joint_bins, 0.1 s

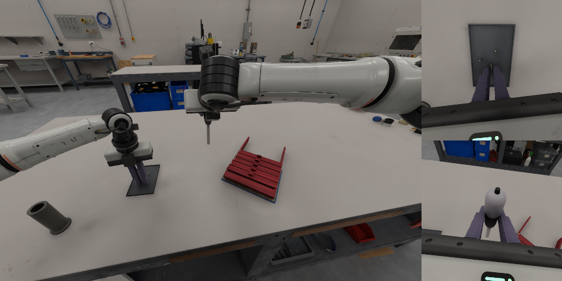R joints 111 14 -94 97 -125 76 82, 608 29 262, 82 12 -56, 15 -99 0, 30. L joints 82 49 -81 91 -95 93 60, 500 278 19, -2 0 -100, 31 -95 0, 10. Torso joints 233. Base. Camera 158 3 459, 82 3 -57, 4 -100 0

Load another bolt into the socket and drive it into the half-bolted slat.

128 128 128 128 128 128 128 39 128 128 128 128 128 128 129 20 128 128 128 128
